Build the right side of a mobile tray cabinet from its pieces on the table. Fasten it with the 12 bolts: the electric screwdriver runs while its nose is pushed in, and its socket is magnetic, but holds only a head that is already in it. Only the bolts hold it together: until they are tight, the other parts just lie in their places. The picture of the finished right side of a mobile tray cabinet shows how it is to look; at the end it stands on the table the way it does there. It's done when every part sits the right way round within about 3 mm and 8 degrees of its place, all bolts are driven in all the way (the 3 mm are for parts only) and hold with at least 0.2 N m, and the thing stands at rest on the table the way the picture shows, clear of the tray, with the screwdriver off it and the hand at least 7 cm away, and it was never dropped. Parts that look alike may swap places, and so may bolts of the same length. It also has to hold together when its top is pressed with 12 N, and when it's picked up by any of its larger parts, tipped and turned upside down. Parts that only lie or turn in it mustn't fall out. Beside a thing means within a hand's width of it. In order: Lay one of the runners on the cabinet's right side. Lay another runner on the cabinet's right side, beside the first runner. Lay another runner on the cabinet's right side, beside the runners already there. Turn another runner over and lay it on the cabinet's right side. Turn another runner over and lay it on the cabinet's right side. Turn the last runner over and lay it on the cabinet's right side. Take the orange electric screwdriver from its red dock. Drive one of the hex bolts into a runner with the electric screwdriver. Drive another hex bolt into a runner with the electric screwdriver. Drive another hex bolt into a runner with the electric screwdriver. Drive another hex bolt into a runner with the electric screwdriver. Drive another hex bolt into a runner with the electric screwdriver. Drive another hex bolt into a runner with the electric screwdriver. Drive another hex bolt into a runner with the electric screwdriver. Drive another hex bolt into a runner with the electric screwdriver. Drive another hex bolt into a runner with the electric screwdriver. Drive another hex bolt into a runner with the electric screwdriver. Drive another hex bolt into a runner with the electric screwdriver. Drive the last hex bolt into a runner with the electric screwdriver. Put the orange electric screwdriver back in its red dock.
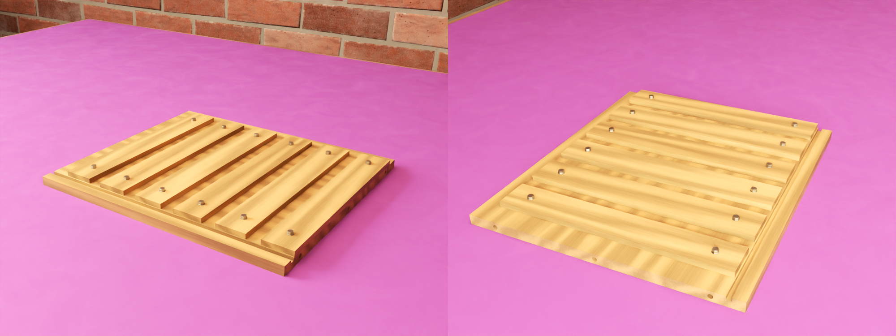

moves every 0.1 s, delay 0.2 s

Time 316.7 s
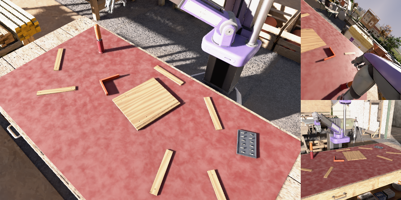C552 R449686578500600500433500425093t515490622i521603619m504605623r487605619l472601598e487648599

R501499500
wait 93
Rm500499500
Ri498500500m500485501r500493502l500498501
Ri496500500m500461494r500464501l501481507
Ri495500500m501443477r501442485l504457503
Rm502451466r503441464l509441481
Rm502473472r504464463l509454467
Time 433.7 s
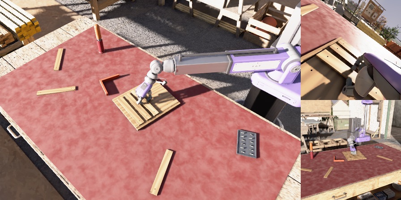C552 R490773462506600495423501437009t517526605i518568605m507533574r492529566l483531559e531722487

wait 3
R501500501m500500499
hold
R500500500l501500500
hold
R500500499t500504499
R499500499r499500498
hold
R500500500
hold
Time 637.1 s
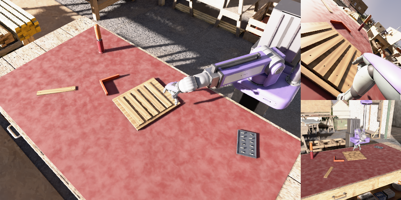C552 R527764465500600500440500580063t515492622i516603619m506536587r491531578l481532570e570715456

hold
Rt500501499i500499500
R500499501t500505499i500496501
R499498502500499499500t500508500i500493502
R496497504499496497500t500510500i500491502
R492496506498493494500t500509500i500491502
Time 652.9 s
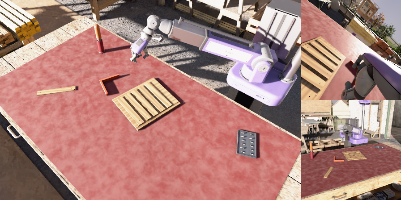C552 R480726506503600503420504441024t516518606i516578605m506536587r491531578l482532570e519682523

B505436500
B505433500
B505433500
B504436500
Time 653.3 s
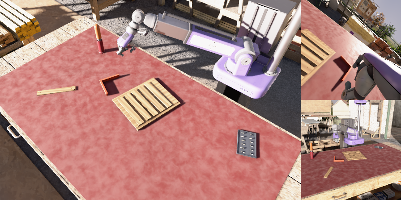C552 R461727519503600503420504441024t516518606i516578605m506536587r491531578l482532570e503682535

B504442500
B504449501
B503456501
B502466500
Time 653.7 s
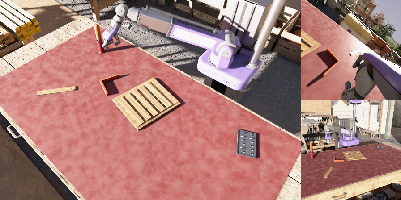C552 R436727537503600503420504441024t516518606i516578605m506536587r491531578l482532570e476682554

B502476500
B501488500
hold
B500499500
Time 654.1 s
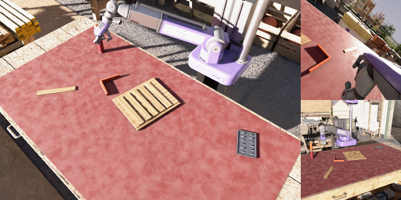C552 R426727544503600503420504440024t516518606i516578605m506536587r491531578l482532570e468682559

B500498500
B500497500
B501496500
B501495500
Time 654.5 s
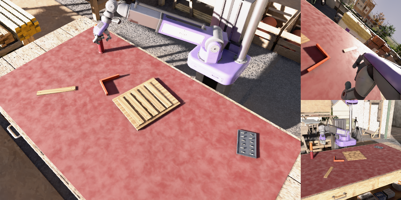C552 R425727545503600503420504440024t516518606i516578605m506536587r491531578l482532570e467682560

B500494500
B500493500
B501492500
B501492500
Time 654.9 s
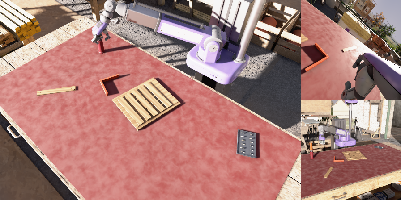C552 R423727547503600503420504440024t516518606i516578605m506536587r491531578l482532570e464682562

B501491500
B501490500
B500489500
B500490500
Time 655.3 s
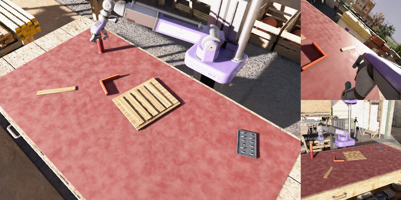C552 R419727549503600503420504440024t516518606i516578605m506536587r491531578l482532570e461682564

B501490500
B501489500
B501489500
B501490500
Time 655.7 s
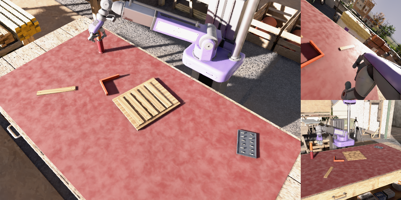C552 R416727551503600503420504440024t516518606i516578605m506536587r491531578l482532570e458682566

B501490500
B500490500
B500491500
B501492500
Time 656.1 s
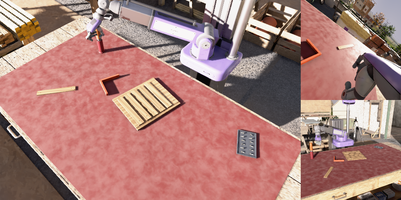C552 R412727554503600503420504440024t516518606i516578605m506536587r491531578l482532570e454682570

B501492500
B501493500
B500494500
B500495500
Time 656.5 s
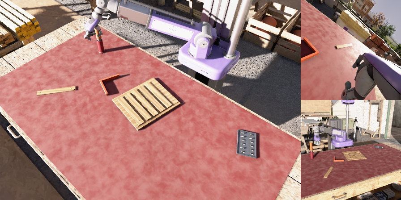C552 R409727556503600503420504440024t516518606i516578605m506536587r491531578l482532570e451682572

B500496500
B500497500
hold
hold
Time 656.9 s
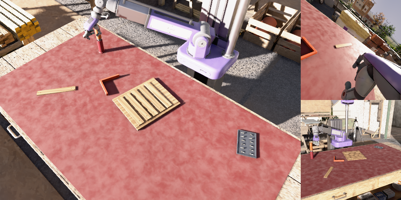C552 R407727557503600503420504440024t516518606i516578605m506536587r491531578l482532570e450682573

hold
hold
hold
hold
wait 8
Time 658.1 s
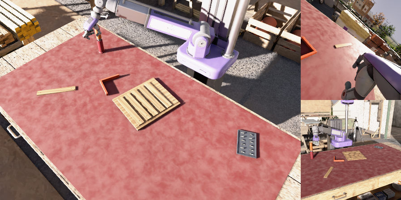C552 R407727558503600503420504440024t516518606i516578605m506536587r491531578l482532570e450682573

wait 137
R500499498500499500500
R498500495500498500500
R494505487501494501500
R490511480502490502500
R487515471503485503500
R484517466503483504500
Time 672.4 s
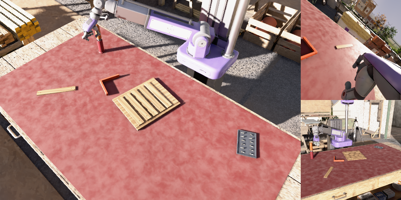C552 R405729553502600504424504435024t516518606i516578605m506536587r491531578l482532570e447684570

R483517463503482504500
R482518462503481505500
R483518461502481505500
R483519461502481505500
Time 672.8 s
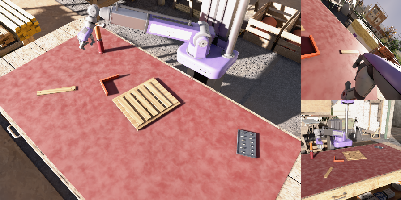C552 R398736539495600509442504418024t516518606i516578605m506536587r491531578l482532570e438689560

R484518462502481505500
R483519462501481505500
R482520462501481506500
R480521462501481506500
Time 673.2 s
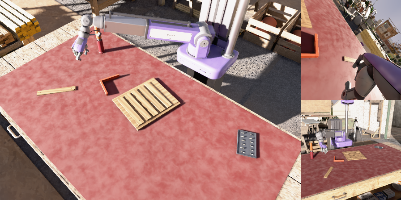C552 R392743526488599510462504408024t516518606i516578605m506536587r491531578l482532570e431694551

R480520463501482506500
R482519463500482506500
R484520462500482506500
R486520462500482506500
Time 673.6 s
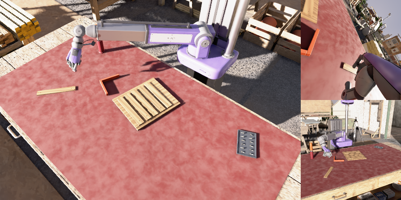C552 R383752509477597506490504401024t516518606i516578605m506536587r491531578l482532570e418704537

R486518467500484506500
R487514473500487505500
R490508481499490504500
R494504488499494503500
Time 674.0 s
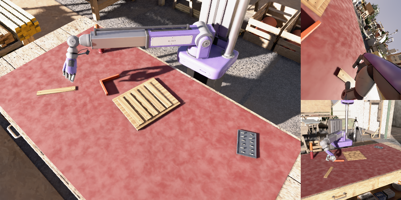C552 R377759495469595501511504401024t516518606i516578605m506536587r491531578l482532570e410710527

R498500495
hold
R501498500500500500500
hold
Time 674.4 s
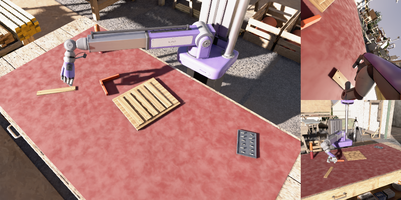C552 R375761492467594498517504401024t516518606i516578605m506536587r491531578l482532570e408712524

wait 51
R500501501
R500503501
R500508502
R500515503500499501500
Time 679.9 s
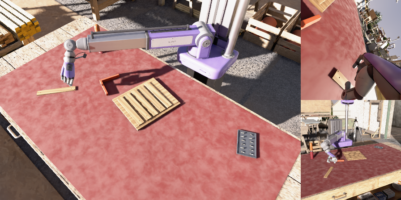C552 R375761492467594498517504402024t516518606i516578605m506536587r491531578l482532570e408712524

R500522504
R500526504500499501500
R500523503500499501500
R500518501
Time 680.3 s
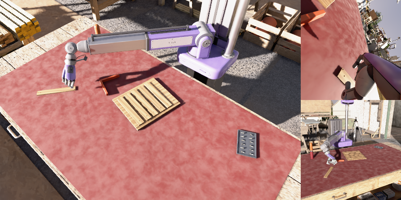C552 R375769493466594498518504402024t516518606i516578605m506536587r491531578l482532570e408719526

R500512500
R500508500
R501505500
hold
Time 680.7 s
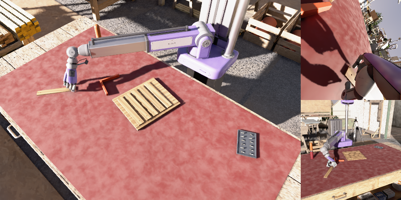C552 R375775493466594498518504402024t516518606i516578605m506536587r491531578l482532570e408724526

R501502500
Ri500501501
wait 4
Ri500502502
hold
hold
hold
R501501500
hold
hold
R500500500
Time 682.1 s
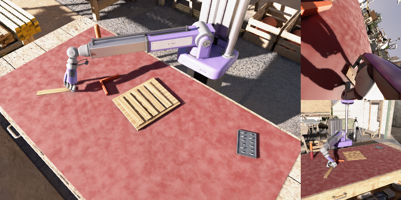C552 R375775493466594497518504402024t516518606i516578605m506536587r491531578l482532570e408725526

hold
hold
R501501500i499502501
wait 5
Ri499503500
Rt500502499i500499500
R500502500t500501500
R500502500t501504499i501495499m500499498r500499498l501500499
Rt501510498i502488497m500498496r500499496l501500497
Rt501517495i503482493m500498496r500499496l502499496
Rt501517494i503482493m500498496r500499496l502499496
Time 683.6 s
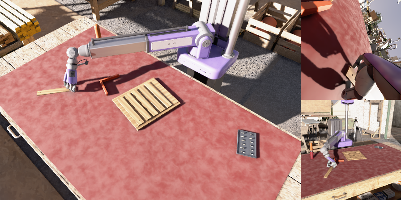C552 R375776493466594497518504402020t517521605i517576604m506536586r491531578l482532569e408725526

Rt502512495i502489497m500498496r500499496l502500496
Rt501507497i501494500m500499496r500499496l501499496
Rt501508496i501493499m500499496r500499496l501499496
Rt501511495i501491497m500499496r500499496l500499496
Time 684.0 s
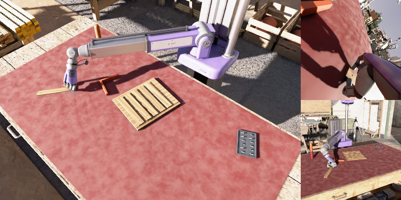C552 R374776493466594498518504402009t517526605i518568603m507533579r492530572l484531563e407725526

Rt501510495m500499496r500499496
R502502500t501512495i501490497m500499496r500499496l500500498
R504501500500501500500t501511495m500500496r500500496
R507501498501503499500i501491498r500500496l500501499
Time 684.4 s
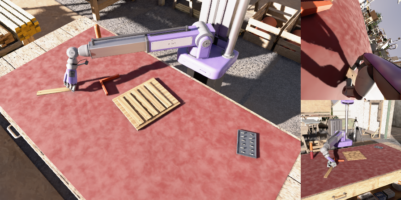C552 R375776493466594498518504402009t517526604i518568603m507532574r492528568l484530559e408725526

R510501497501504497500t501510496m500500497l500501499
R513501495501505496500i501492498m500501498r500500497
R516501495501506496500t501509496
R518501494501506496500t501508496i501493498r500501498
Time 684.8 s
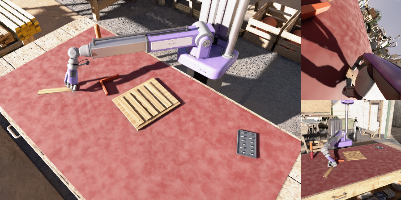C552 R377775493469595500513504401009t517526605i518568604m507532571r492528565l483531557e410725525

R519501494501507495500i501494498
R521500493501507494500t501507497
R523499492501507494500
R523499492500507494500
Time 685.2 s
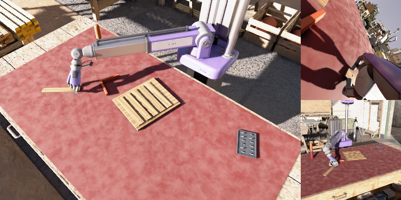C552 R383775491474596503505504400009t517526605i518568604m507533570r492529564l483531556e415724523

R522499493500507494500
R521500493500507494500
R522500492500507494500i501495498
R522500492500506494500
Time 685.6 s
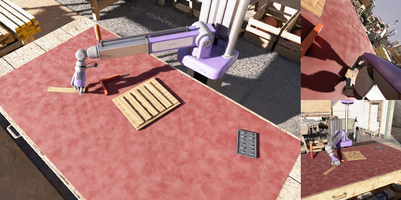C552 R393775488483598505495504400009t518526604i518568604m507533570r492529564l483531556e423723519

R522501492499505494500t500506498
R520500493499504494500
R519500494499504494500
R516499495500503495500
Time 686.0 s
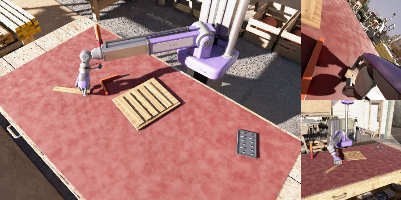C552 R402776485492600505488504401009t518526604i518568604m507533570r492529564l483531556e430723517

R514499496500503496500
R512499497500502496500t500507497i501494498
R510499498499502497500
R507500499499501498500
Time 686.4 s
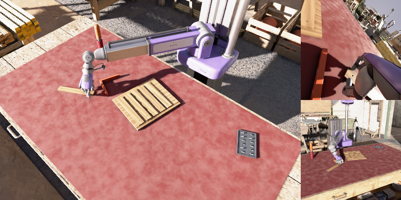C552 R408775483498600505484505401009t517526604i518568604m507533570r492529564l483531556e433723516

R504500499500501499500t500505499i500495499
Rt500501500i500499500r500500499
Rt500499500i500501500r500501500
Rr499500500
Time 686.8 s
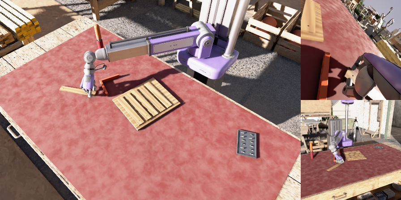C552 R409775483500600505482505402009t517526605i518568604m507533570r492529564l483531556e434723516

Rt500499500i500502500r500500499
Rt500498500i500502500r500500499
Rt500496500i500504500
Rt499493502i499509501m500501506r500500503l500500502
Rm500502509r499501506l500500508
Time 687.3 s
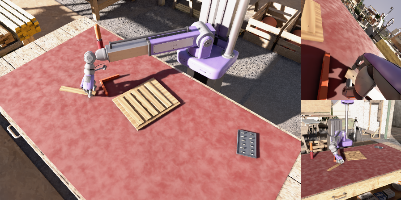C552 R409776482500600505482505402013t517524604i518571604m507533570r492529565l483531556e434723515

Ri499504501m500502509l500500506
Rm500502508l500501509
Rm500502507r500501503l500501505
Rm500501506r500501503l500501505
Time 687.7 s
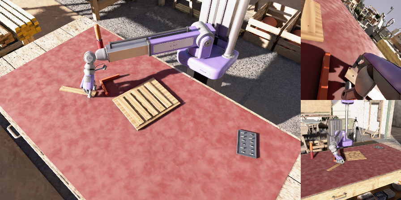C552 R409776482500600505482505402023t516518606i516578605m507535580r492530571l483531562e434723515

Rr500501503
Rr500501503
Rr500500502l500501502
Rl500501502
Rr500500501
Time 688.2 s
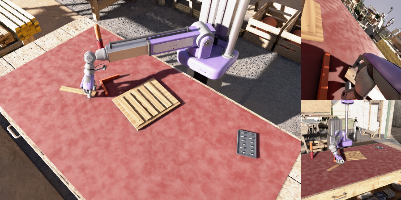C552 R409776482500600505482505402024t516518607i516578605m507536587r492532578l482532570e434723515

Rl500500502
hold
R501498500
R501496500
R501494500
R500490501
R499484501
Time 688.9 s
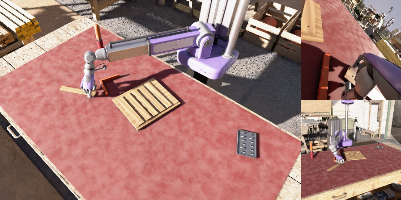C552 R409775482500600505482505402024t516518607i516578605m507536587r492532578l482532571e435723515

R493477502
R482471505
R470470507
R463474508
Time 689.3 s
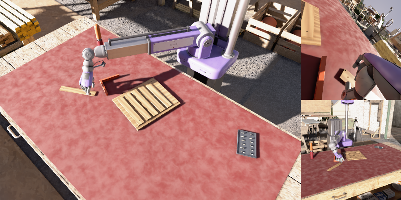C552 R406767483500600505482505402024t516518607i516578605m507536587r492532578l482532571e431715516

R462481507
R464490506
R471497505
R481502503
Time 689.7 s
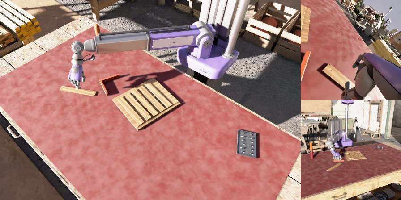C552 R392759486500600505482505402024t516518607i516578605m507536587r492532578l482532571e417709518

R492504502
R498502501
hold
hold
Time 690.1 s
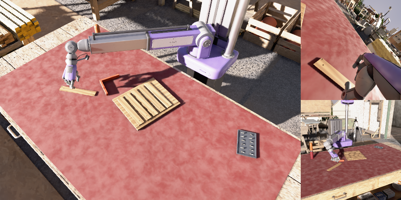C552 R386760486500600505482505402024t516518607i516578605m507536587r492532578l482532571e412710518

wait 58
R501502501
R500505501
R500512502
R500518503500501500500
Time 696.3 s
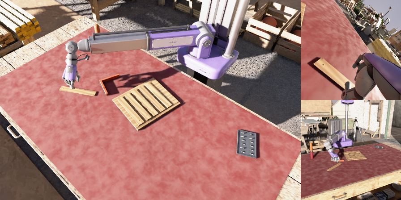C552 R386760487500600505482505402024t516518607i516578605m507536587r492532578l482532571e412710518

R500523504500502500500
R499526505500503500500
R500523504
R501517502
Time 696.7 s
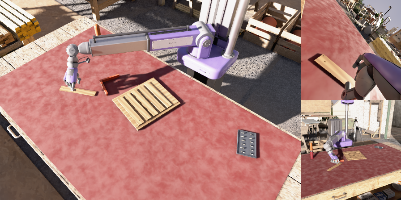C552 R386769488500600505481505402024t516518607i516578605m507536587r492532578l482532571e412718519

R501511500
R500507500
R501504500
R501502500
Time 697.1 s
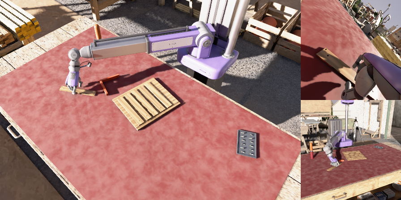C552 R386776488500600505479505402024t516518607i516578605m507536587r492532578l482532571e412723520

hold
R501502500500500500500
Ri500501501
hold
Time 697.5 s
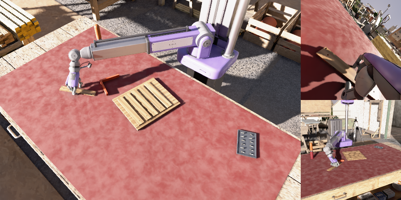C552 R386776488500600504479504402024t516518607i516577604m507536587r492532578l482532571e412724520

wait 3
Ri499502502
R501501501
hold
R501501500
R501500500
hold
hold
Ri500502501
hold
hold
